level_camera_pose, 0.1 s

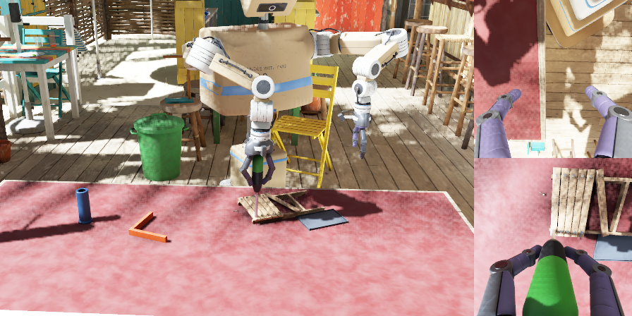R 68 673 1479, -3 100 3, 94 2 35, 28, tips 0 -23 146, 0 22 146. L 460 677 1782, 0 100 0, -1 0 100, 100, tips 0 58 146, 0 -58 147. Base. Camera 828, 0 37 93, 100 0 0
R517668620497600503594502535028t500500500i500500500 L615669695500600500499500600100t500500500i500500500 B500500500

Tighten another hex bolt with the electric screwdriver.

R517669620497600503594502535014t500527488i500462480
